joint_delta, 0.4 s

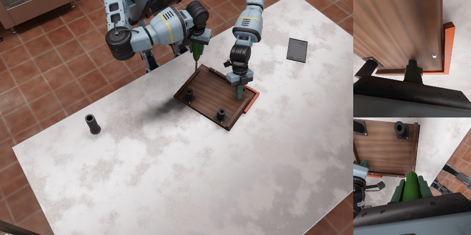R joints 122 31 -82 113 -87 95 -44, 450 -94 950, 4 4 -100, -81 -58 -5, 33. L joints 121 4 -118 63 -94 44 -127, 676 -7 792, 41 -19 -89, 26 96 -8, 0. Torso joints 369. Base. Camera 1117 -696 1961, -39 29 -88, 59 81 1

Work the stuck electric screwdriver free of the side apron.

R500500500499500500500490 L500500500500501500499500 B500500500
